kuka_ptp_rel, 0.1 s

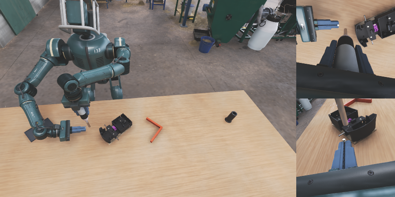R joints 70 30 -84 60 -27 67 -94, 544 -40 81, -15 94 -29, 99 15 -4, 2. L joints 105 1 -85 51 -82 104 -129, 546 1 247, 0 0 -100, 1 100 0, 37. Torso joints 285. Base. Camera 1007 230 863, -64 15 -75, 16 99 6

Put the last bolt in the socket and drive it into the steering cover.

R: PTP_REL {A1 -0.38, A2 -1.38, A3 0.79, A4 -1.69, A5 0.55, A6 0.74, A7 -1.20}
R: GRIP(0.4)
L: PTP_REL {A1 0.01, A2 0.05, A3 0.01, A4 0.10, A5 0.01, A6 0.00, A7 0.05}
L: GRIP(0.0)
